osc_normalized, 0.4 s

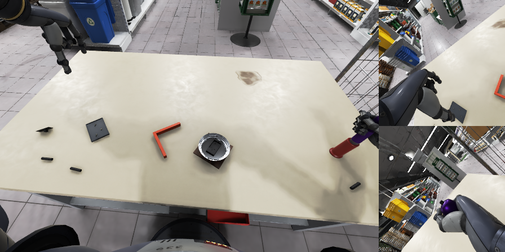R 515 -529 946, 49 87 3, 87 -49 1, 0, tips 34 60 105, 20 36 73, 5 36 72, -9 32 65, -22 31 61. L 514 338 1129, 0 0 -100, -100 -2 0, 55, tips 15 3 125, 15 -90 124, 6 -43 75, -10 -40 66, -21 -39 60. Base. Camera 127 5 1360, 60 4 -80, 7 -100 0

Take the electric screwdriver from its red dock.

[-0.006, -0.002, 0.304, 0.000, 0.000, 0.000, 1.00, 0.000, 0.000, 0.000, 0.000, 0.000, 0.000, 0.000, 0.000, 0.000, 0.000, 0.000, 0.000, 0.000, 0.000, 0.000, 0.021, 0.198, -0.332, -0.052, -0.039, 0.387, 0.34, 0.001, -0.087, -0.092, 0.008, 0.097, -0.086, 0.000, 0.000, 0.000, 0.000, 0.000, 0.000, 0.000, 0.000, 0.000, 0.000, 0.000, 0.000]
